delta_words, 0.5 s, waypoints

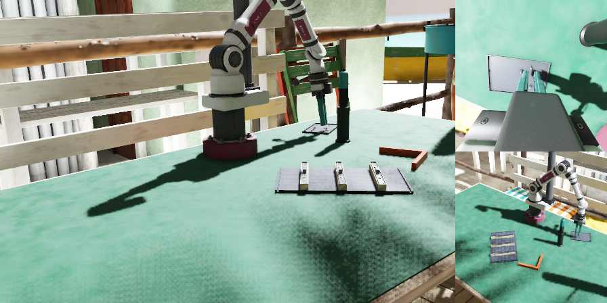R 324 359 1664, 11 99 -6, -43 -1 -90, 11. Camera 396, -1 26 96, 100 5 0

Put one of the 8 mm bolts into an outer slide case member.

R right 1 down 22 away 1 cw 5
